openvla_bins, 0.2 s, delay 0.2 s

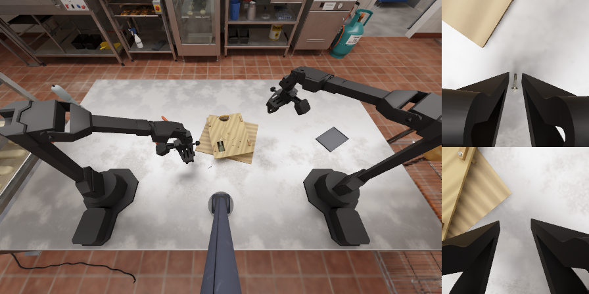R 240 -171 687, -11 38 92, 77 -55 32, 30. L -148 43 703, 0 50 87, 31 82 -47, 12. Head 0 60. Camera 1412, 0 -50 -87

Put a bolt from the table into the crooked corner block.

128 128 128 128 128 128 117 128 129 130 128 128 128 48 128 128
